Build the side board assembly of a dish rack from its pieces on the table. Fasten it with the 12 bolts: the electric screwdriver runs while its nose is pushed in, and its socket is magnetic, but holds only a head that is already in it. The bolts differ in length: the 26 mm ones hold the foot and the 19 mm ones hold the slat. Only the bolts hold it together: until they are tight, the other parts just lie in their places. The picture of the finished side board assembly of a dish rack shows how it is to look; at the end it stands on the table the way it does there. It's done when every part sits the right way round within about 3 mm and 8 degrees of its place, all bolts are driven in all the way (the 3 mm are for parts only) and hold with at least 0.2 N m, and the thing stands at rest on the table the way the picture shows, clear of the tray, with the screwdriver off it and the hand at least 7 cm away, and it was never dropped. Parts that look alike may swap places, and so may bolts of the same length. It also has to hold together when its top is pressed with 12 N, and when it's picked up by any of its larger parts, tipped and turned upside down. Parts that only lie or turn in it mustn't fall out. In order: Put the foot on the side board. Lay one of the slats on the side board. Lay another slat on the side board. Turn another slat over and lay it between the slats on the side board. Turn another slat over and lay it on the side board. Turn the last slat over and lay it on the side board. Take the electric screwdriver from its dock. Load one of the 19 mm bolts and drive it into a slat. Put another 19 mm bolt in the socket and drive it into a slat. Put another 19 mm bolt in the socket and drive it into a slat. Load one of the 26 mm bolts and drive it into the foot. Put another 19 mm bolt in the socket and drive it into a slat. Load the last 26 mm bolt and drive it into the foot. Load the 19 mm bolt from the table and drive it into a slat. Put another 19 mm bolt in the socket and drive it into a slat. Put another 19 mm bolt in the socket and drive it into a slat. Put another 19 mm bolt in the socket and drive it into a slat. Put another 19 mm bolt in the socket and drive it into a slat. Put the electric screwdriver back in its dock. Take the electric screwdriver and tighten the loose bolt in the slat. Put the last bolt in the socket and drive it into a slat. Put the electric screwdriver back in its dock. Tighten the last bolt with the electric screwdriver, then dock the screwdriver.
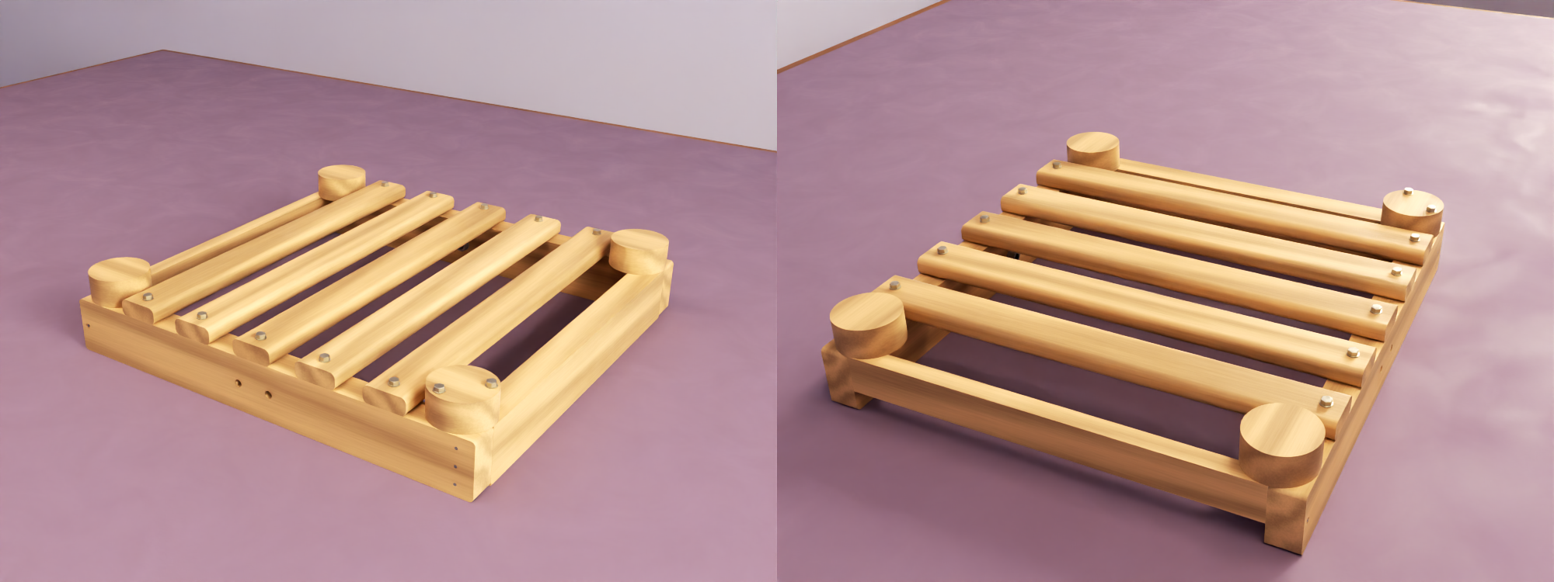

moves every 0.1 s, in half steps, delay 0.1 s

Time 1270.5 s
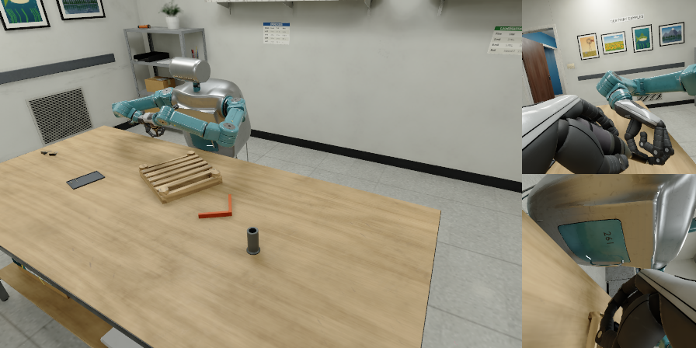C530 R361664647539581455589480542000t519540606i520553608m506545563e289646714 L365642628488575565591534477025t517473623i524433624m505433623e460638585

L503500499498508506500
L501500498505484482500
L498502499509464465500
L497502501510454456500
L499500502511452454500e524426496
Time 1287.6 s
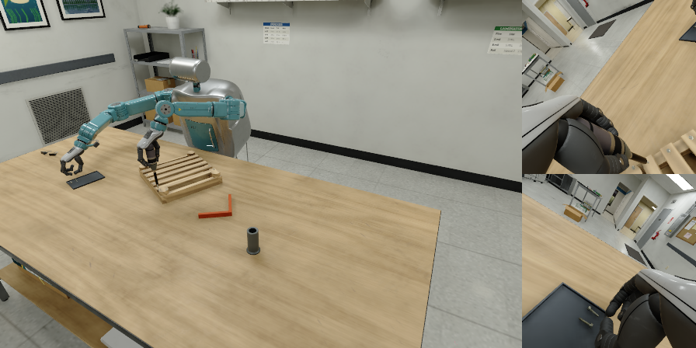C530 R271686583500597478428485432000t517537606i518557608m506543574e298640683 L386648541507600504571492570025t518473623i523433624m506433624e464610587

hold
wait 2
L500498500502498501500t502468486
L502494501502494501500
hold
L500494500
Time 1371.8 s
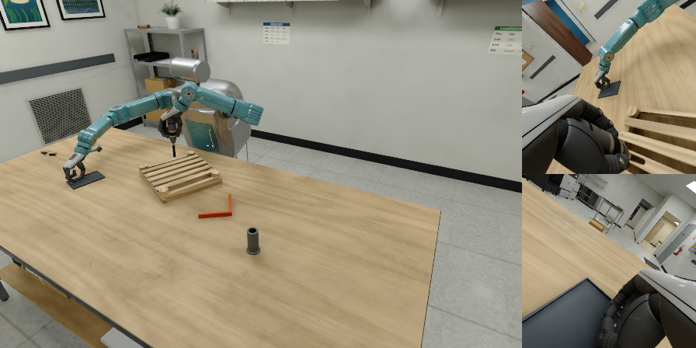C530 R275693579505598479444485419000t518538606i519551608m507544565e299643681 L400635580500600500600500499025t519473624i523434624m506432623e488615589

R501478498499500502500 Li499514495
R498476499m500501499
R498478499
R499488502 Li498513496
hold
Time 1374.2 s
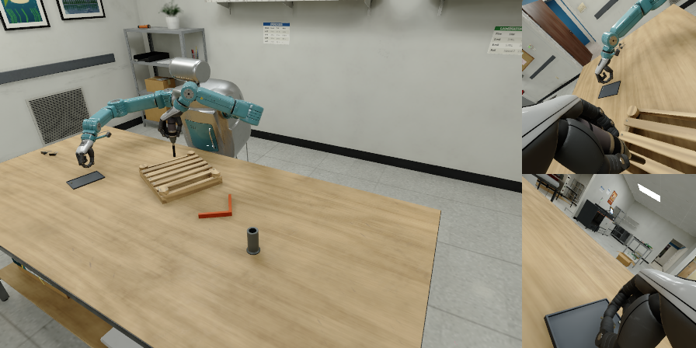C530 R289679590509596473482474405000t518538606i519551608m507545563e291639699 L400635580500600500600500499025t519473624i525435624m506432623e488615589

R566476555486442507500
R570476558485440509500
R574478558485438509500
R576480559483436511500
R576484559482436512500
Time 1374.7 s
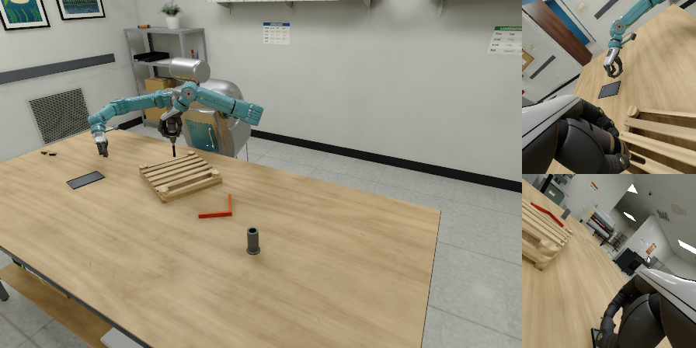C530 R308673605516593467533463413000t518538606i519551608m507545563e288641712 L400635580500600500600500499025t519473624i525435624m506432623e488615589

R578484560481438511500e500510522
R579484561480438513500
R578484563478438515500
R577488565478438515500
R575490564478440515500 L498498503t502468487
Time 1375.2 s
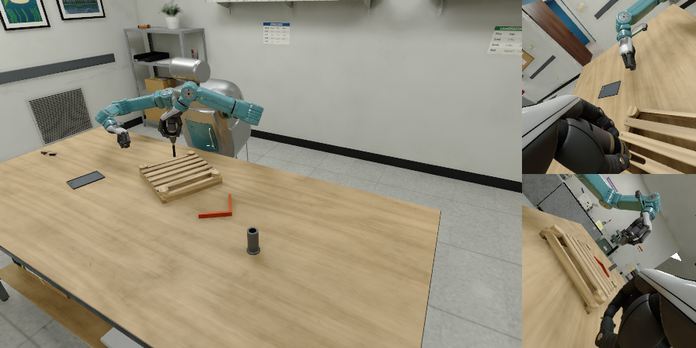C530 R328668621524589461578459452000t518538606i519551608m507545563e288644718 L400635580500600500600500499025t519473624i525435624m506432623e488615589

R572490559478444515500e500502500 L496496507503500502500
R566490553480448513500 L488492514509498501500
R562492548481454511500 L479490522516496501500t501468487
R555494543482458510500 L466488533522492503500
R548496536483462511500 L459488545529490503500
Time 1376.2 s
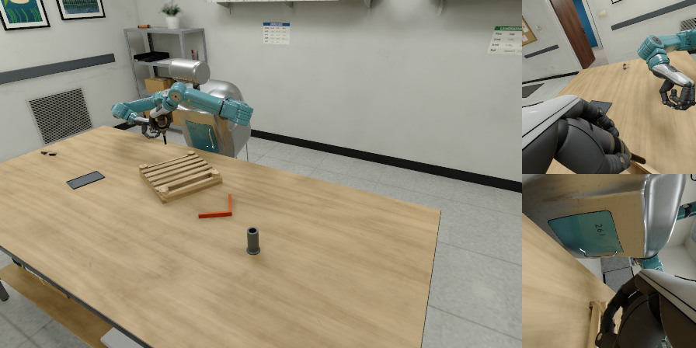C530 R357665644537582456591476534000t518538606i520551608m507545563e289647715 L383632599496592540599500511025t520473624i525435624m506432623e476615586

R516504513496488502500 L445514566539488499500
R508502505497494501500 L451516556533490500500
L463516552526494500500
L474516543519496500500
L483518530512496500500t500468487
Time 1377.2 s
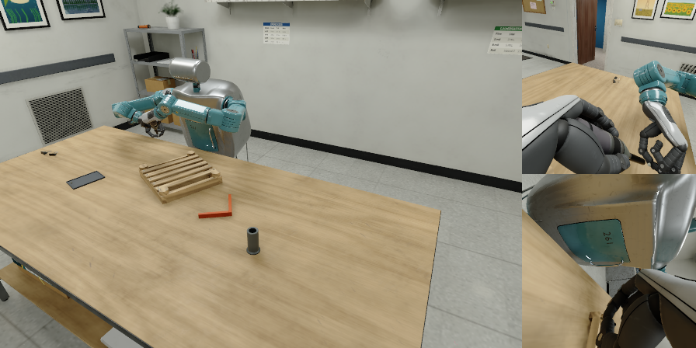C530 R361665647539581456589480542000t517538606i520551608m507545563e289647714 L366637622490570571598493521025t519473624i524435624m506432623e465621585

L502498501
hold
Rt501505498
hold
hold
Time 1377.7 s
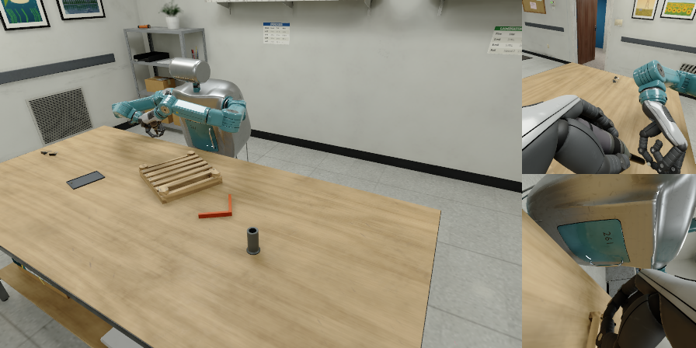C530 R361665647539581456589480542000t517539606i520551608m507545563e289647714 L366637622490570571598493521025t519473624i524435623m506432623e465621585

Rt501505497
hold
hold
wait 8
Rt502505497
hold
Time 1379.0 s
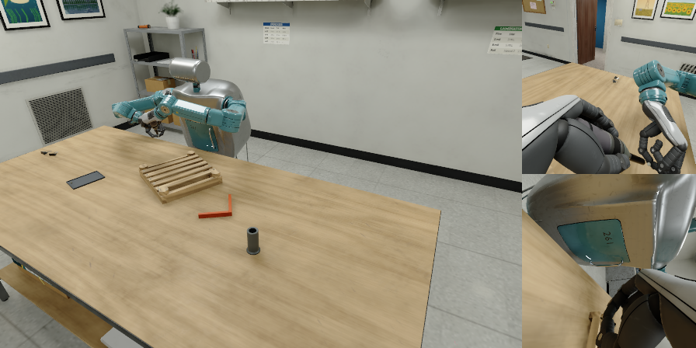C530 R361665647539581456589480542000t517539606i520551608m507545563e289647714 L366637622490570571598493521025t519473624i524435623m506432623e465621585

hold
hold
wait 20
L498504506
L498508513
L499510516
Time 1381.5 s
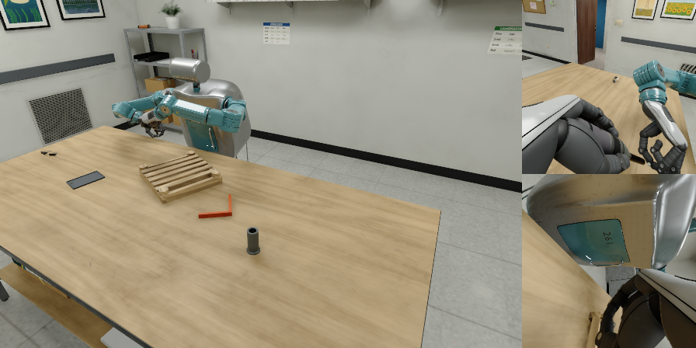C530 R361665647539581456589480542000t518539606i520551608m507545563e289647714 L366638623490570571598493521025t519473624i524435623m506432623e465621585

L500510514
L498510513
L498510511
R500498500 L497508508
L498504506
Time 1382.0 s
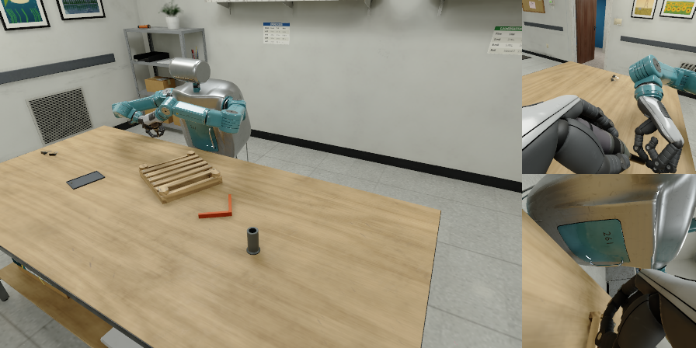C530 R361665647539581456589480542000t518539606i520551608m507545563e289647714 L366641627490570571598493521025t519473624i524435623m506432623e464622584

L499502504
L501502503
L499502502
hold
hold
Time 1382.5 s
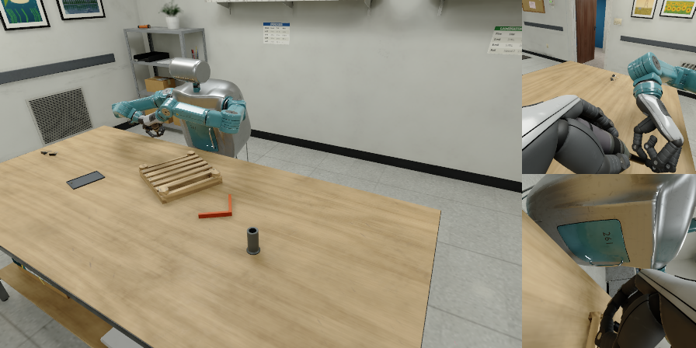C530 R361665647539581456589480542000t518539606i520551608m507545563e289646714 L365642628490570571598493521025t519473624i524435623m506432623e464623584

hold
hold
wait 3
Rt500505497 L502500501498514511500
L501500503493532529500
L501500503490544541500
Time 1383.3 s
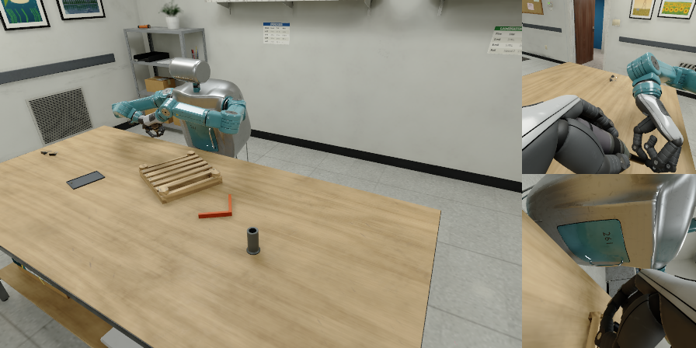C530 R361665647539581456589480542000t518539606i520551608m507545563e289646714 L365642628491571570598496517025t519473624i524434623m506432623e464624584

L501500503488548544500
L501500503488548544500e475558505
L502500504488548544500t500468487
L503500502491536535500
L503500499
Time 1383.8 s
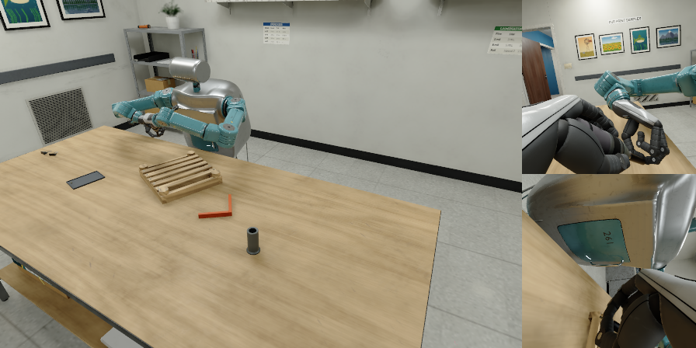C530 R361665647539581456589480542000t518539606i520551609m507545563e289646714 L366642628491574566591534475025t519473624i524435623m506432623e458640585

L501500498503492492500t501468487
L500500500507470471500
L497502501511456457500
L496502499511452454500e526432493
L497500501511452454500
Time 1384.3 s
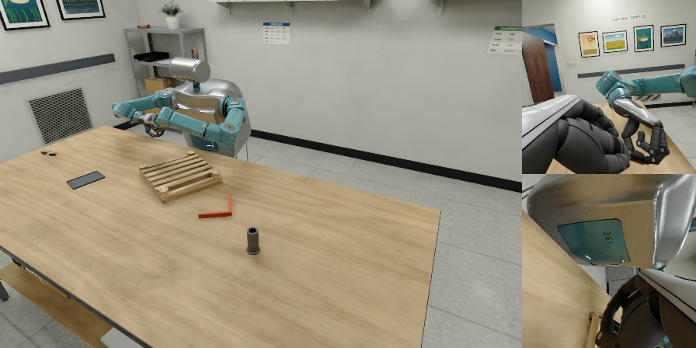C530 R361665647539581456589480542000t518539605i520551609m507545563e289646714 L365643628491573568596525487025t519473624i524435623m506432623e461637584

L497498501511452454500
L499498502512452456500
L502498501512452456500
L502498501512452453500e493426514
L500500500512452453500
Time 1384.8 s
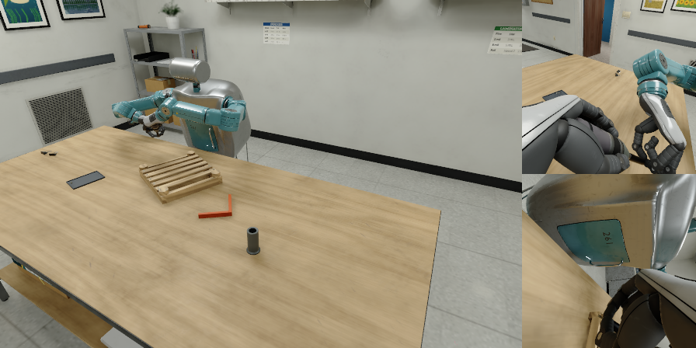C530 R361665647539581456589480542000t518539606i520551608m507545563e289646714 L365643628490569572594483530025t518473624i524435623m506432623e463619585

L501502498511452454500
L499502497512454456500e476442522
Re501500498 L499502497510466466500
L497500501504484483500e486478510
L497504498498508506500
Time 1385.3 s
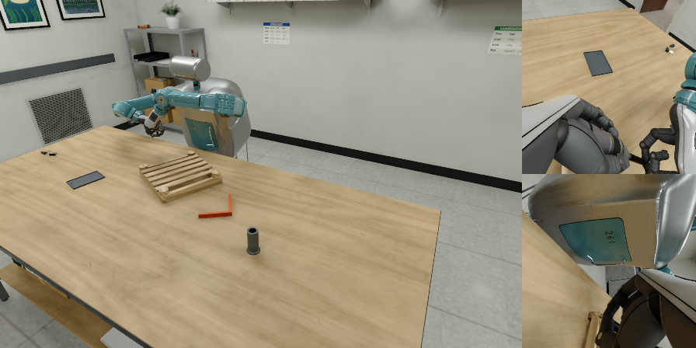C530 R361664647539581455589481542000t518539605i520551609m507545563e289645715 L365643628486566574562447558025t518473624i524435623m506432623e459604590

L499492502490532529500
L504496505487544542500
L500500500487548546500
L500500500488548547500
Rt501504498 L502498504489548546500
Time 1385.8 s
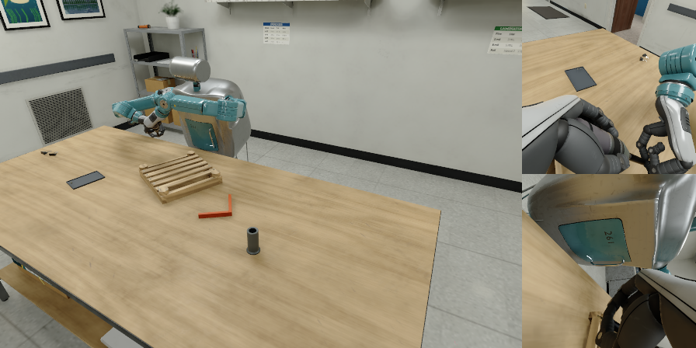C530 R361665646539581456589480542000t518539605i520551609m507545563e289646714 L365643628489568572585469542025t519473624i524435623m506432623e462612587

Ri501495496 L503496499491534532500
L502492494495516516500
Rt500503499i500496497m500500501 L501488491
Rt500502500i500496497m500500502 L502486489
R500502500 L503486488t502468487
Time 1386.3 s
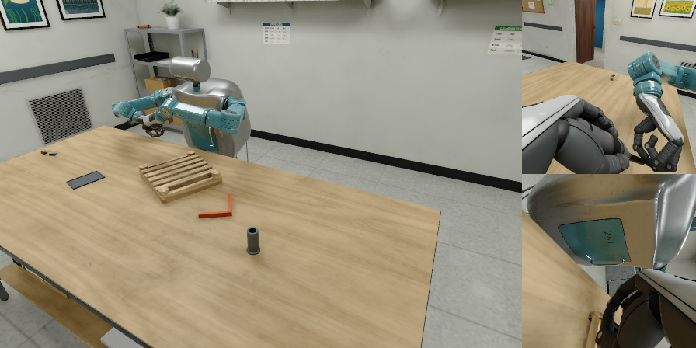C530 R361664647539581456589480542000t518540605i520550607m507545563e289646714 L365642627490570570598493520025t518473624i524435623m506432623e464623585

Rt500503499m499500500 L504484486
R500500500m500500499 L504482483
Rm500500499 L500482481
Rm500500499 L501486484
hold
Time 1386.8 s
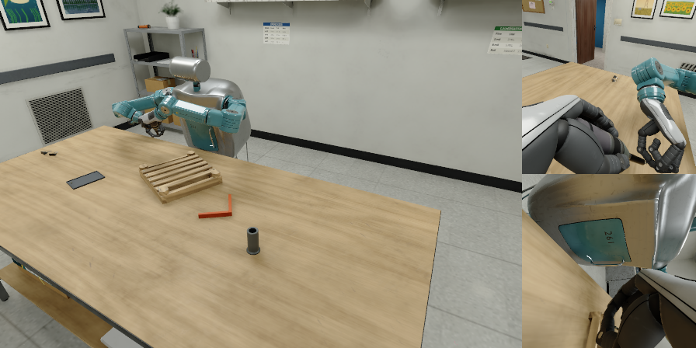C530 R361665647539581456589480542000t518540605i520550607m507545563e289646714 L366638623491570570598493520025t519473624i524435623m506432623e464622585

L501498498
hold
hold
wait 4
R501500503 L499494497
R501498503 L500492493e501492498
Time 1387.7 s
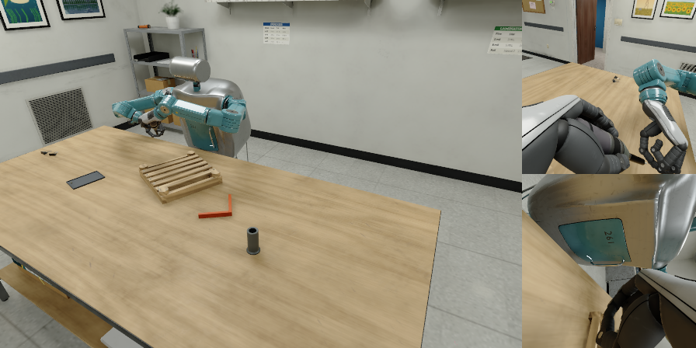C530 R361665647539581456589480542000t518540605i520550607m506545563e289646714 L366638622491570570598493520025t519473624i524435623m506432623e464622585

R498496503 L501490491
R497496505 L502490489
R498494506 L503486492
R498494506 L503488492
R497496505 L502492489
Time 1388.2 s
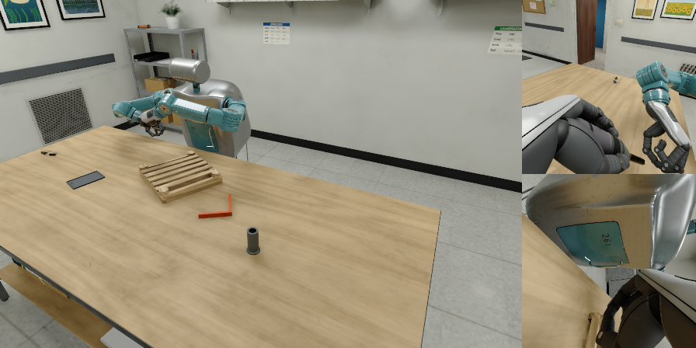C530 R361664648539581455589480542000t518540605i520550607m506545563e289646715 L366635620491570570598493520025t519473624i524435623m506432623e464621585

R496496507 L501492491
R497496505
R497496505
R496496502
R495494504
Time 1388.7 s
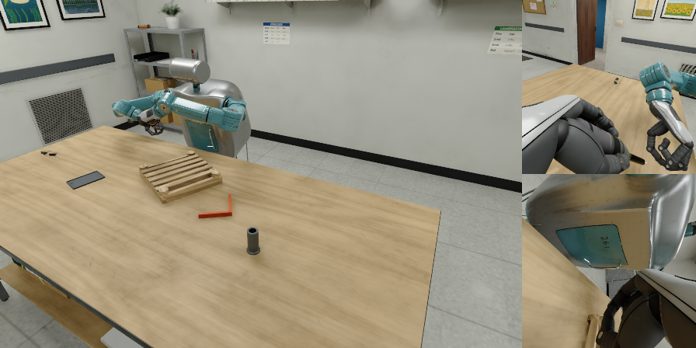C530 R360663649539581456589480542000t518540605i520550607m506545563e288646717 L366634619491570570598493520025t519473624i524435623m506432623e464620585

R497494505
R497496505
R498498503
R499498502
hold
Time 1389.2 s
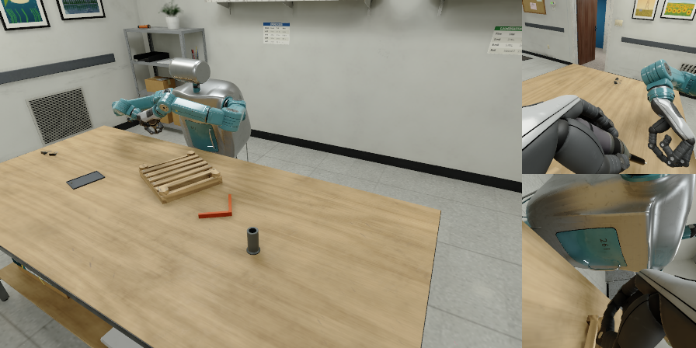C530 R359661650539581456589480542000t518540605i520550607m506545563e288645718 L366634619491570570598493520025t519473624i524435623m506432623e464620585

hold
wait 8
Lt502468487
hold
hold
hold
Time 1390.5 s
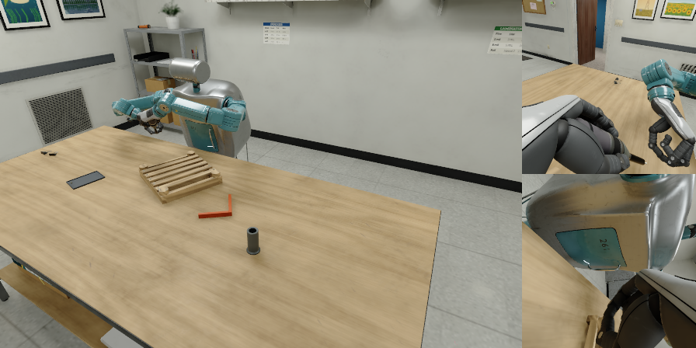C530 R359661650539581456589480542000t518540605i520550607m506545563e288645718 L366634619491570570598493520025t519473624i524435623m506432623e464620585

hold
hold
hold
hold
hold
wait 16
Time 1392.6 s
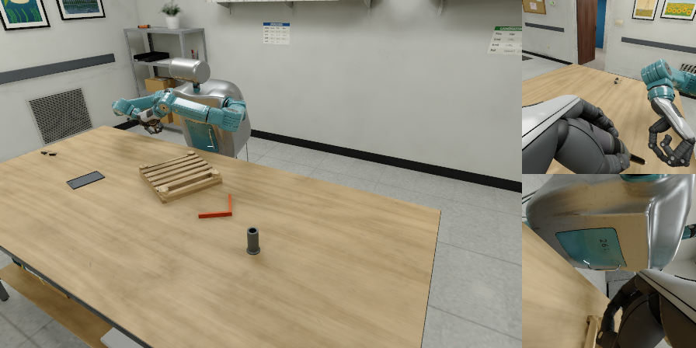C530 R359661650539581456589480542000t518540605i520550607m506545563e288645718 L366634619491570570598493520025t519473624i524435623m506432623e464620585

hold
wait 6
R497500498500502500500 L504498498
R490500493504506498500 L512496496496504502500
R479500484509516494500m500500501 L526494493491508503500
R465502473514526490500t500501500i500501499m500499504 L540490490484512506500
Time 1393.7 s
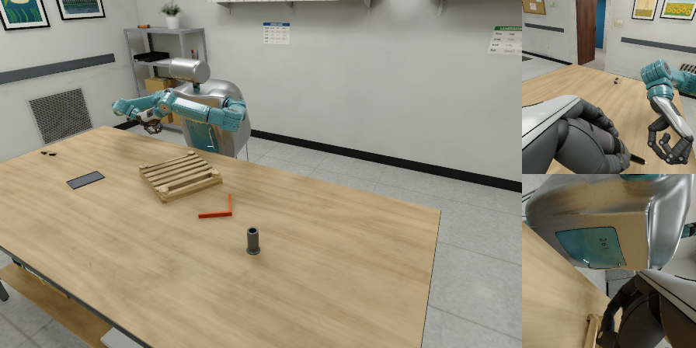C530 R358661649538581456589479540000t518540605i520550607m506545563e288645718 L368634618491571570598493520025t519473624i524435623m506432623e465621585

R453502462519536486500t500497501i499506500m500500506e501492517 L552488486478516507500
R443502456523544484500t500495501i499508500m500499509 L566490483473520509500
R438500452524548485500 L577490481468524508500
R433504449525550483500m500500505 L588492479464530508500e559496508
R431504448523552484500 L595492476462534506500i498513496
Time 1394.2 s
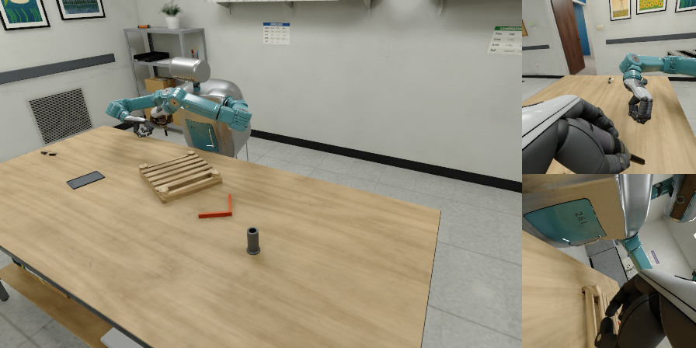C530 R345662640534584458593464503000t518536606i519557607m506543572e288644722 L383632614495584554600503505025t519473624i524435623m506432623e476620585

R433504449523552484500m500500501e500492507 L599496474461534505500
R433502449522552485500 L600498472462536504500
R432506451522552485500 L599506474464536500500
R433512449520554484500 L591516471466536497500
R433512449519554486500 L581524474469532496500
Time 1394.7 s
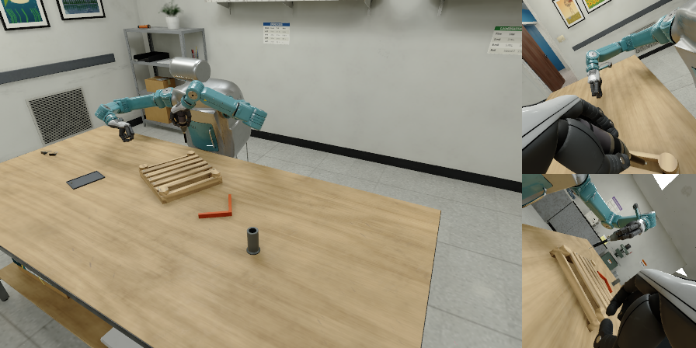C530 R326663626529588462576455453001t518535606i519558607m506544574e288643722 L409633606503597523596504472025t519473624i524435624m506432623e493621589

R435508450519554486500 L570528481474528495500
R435508450519554486500e497482486 L555530486479522496500
R434512452518554488500 L538528489483516496500
R432514451517556489500 L524526492491510496500
R433514449517556489500 L514522497495506497500e514502507
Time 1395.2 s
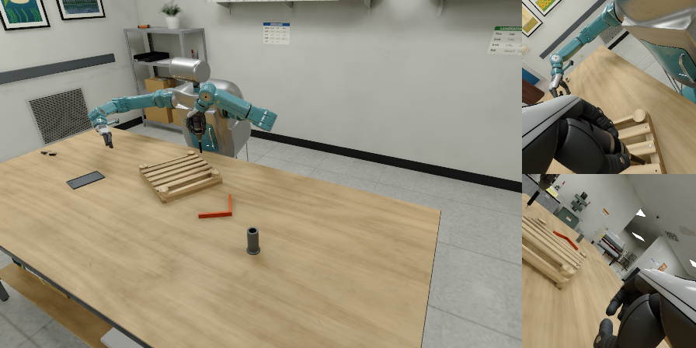C530 R308666613523591466537459416001t518535606i519558607m506544574e288640719 L426641600507600499587493452025t520473624i524435624m506432623e503624594

R434514447517556489500 L507518497
R435516450514556490500 L501510498
R436516451514556490500e507480457
R435518453514556490500
R436518451513558492500
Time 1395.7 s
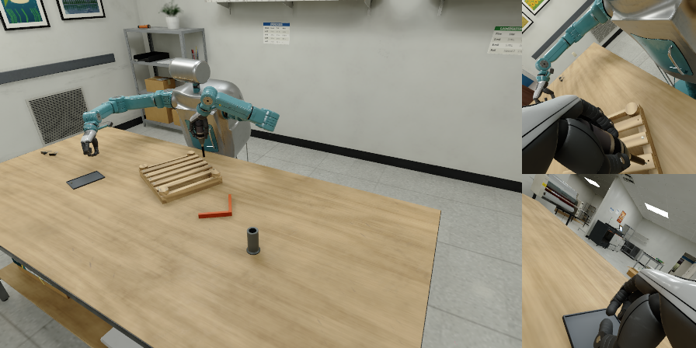C530 R290671599517594469486471405001t518535606i519558607m506544574e288637709 L428645599509600497586491449025t520473624i524435624m506432623e506625595

R435524450513558492500
R434524447512558493500
R439524451510556495500
R448528459509550494500
R460530469508540495500
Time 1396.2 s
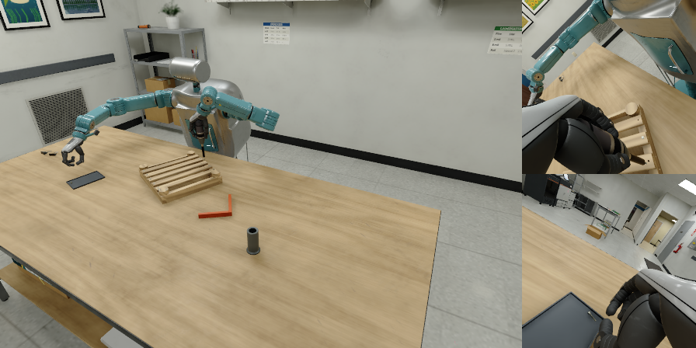C530 R273677586511596473438485423001t518535606i519558607m506544574e293636691 L428645599509600497586491449025t520473624i524435624m506432623e506625595

R474534478506526499500 Lt500468487
R485532486504516501500
R493526493502508501500
R498516496
hold
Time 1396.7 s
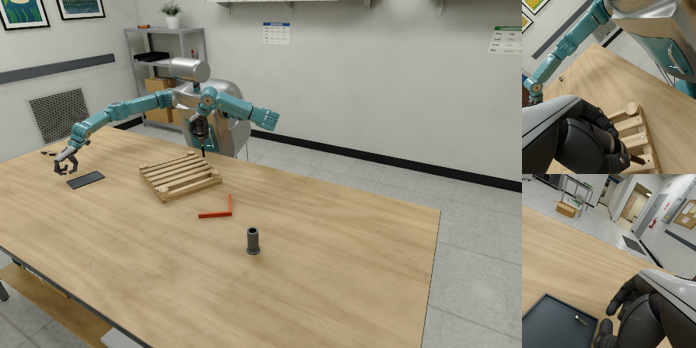C530 R266685581508597475422490438001t518535606i519558607m506544574e299638680 L428645599509600497586491449025t519473624i524435624m506432623e506625595

hold
hold
hold
hold
hold
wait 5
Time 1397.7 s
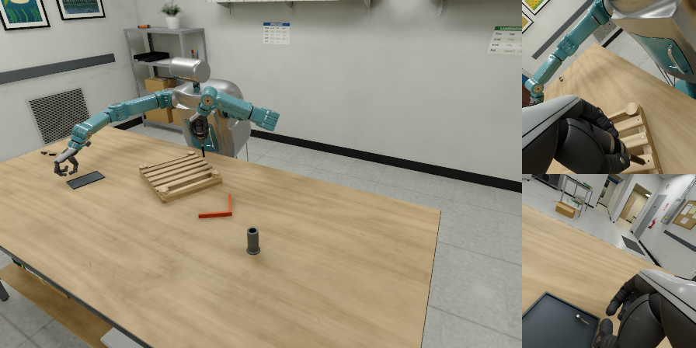C530 R266685581507597475422490438001t518535606i519558607m506544574e300638679 L428645599509600497586491449025t519473624i524435624m506432623e506625595

hold
hold
hold
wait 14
Lt499468487
hold
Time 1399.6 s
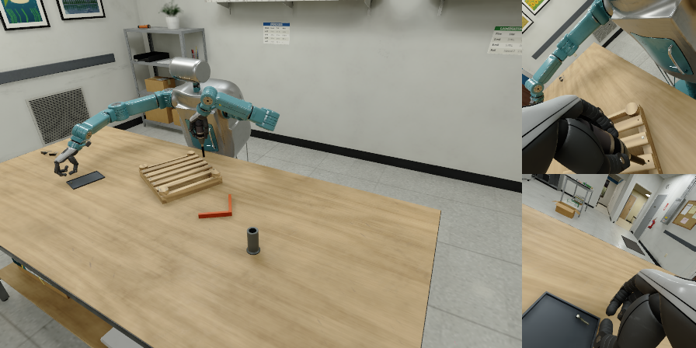C530 R266685581507597475422490438001t518535606i519558607m506544574e300638679 L428645599509600497586491449025t519473624i524435624m506432623e506625595

hold
Lt500468487
hold
hold
hold
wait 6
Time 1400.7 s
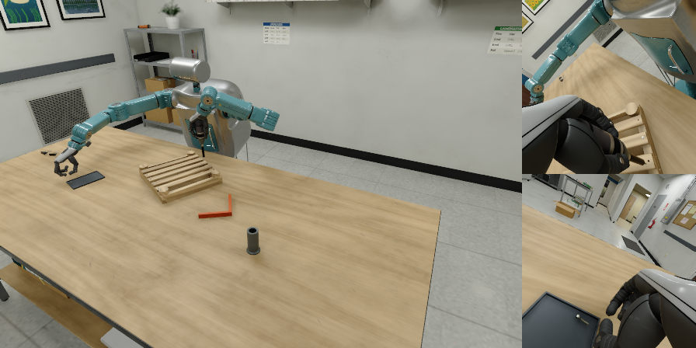C530 R266685581507597475422490438001t518535606i519558607m506544574e300638679 L428645599509600497586491449025t519473624i524435624m506432623e506625595

Lt501468487
hold
hold
hold
hold
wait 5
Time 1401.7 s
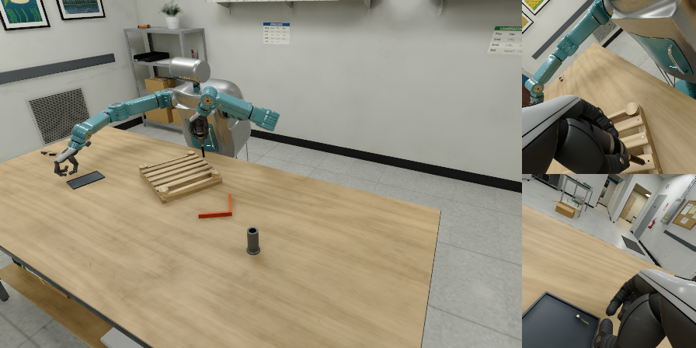C530 R266685581507597475422490438001t518535606i519558607m506544574e300638679 L428645599509600497586491449025t519473624i524435624m506432623e506625595

hold
hold
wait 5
L501500503
L500502507
L501504510
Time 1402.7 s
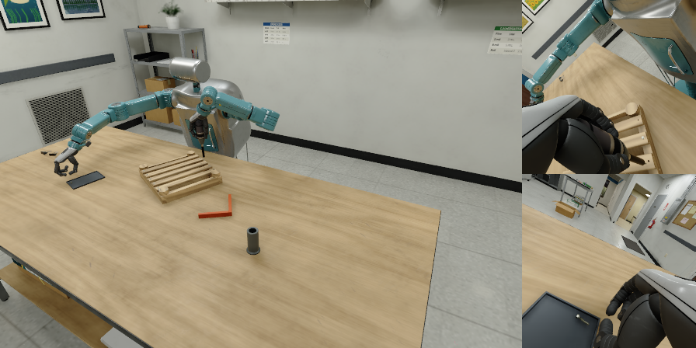C530 R266685581507597475422490438001t518535606i519558607m506544574e300638679 L428645599509600497586491449025t519473624i524435624m506432623e506625595

L500506507
L498506503
L497506501
L497504501
L499504502
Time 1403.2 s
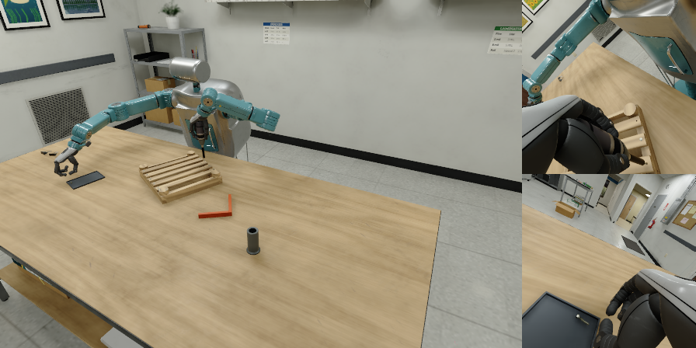C530 R266685581507597475422490438001t518535606i519558607m506544574e300638679 L427647601509600497586491449025t519473624i524435624m506432623e506625595

L499502502
L498502499
L498502499
hold
hold
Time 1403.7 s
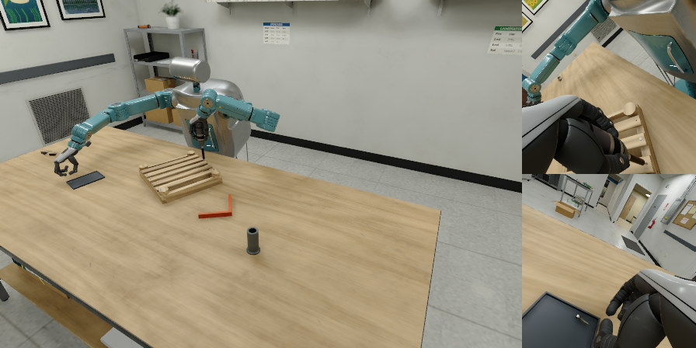C530 R266685581507597475422490438001t518535606i519558607m506544574e300638679 L427648601509600497586491449025t519473624i524435624m506432623e506626595

hold
hold
hold
hold
hold
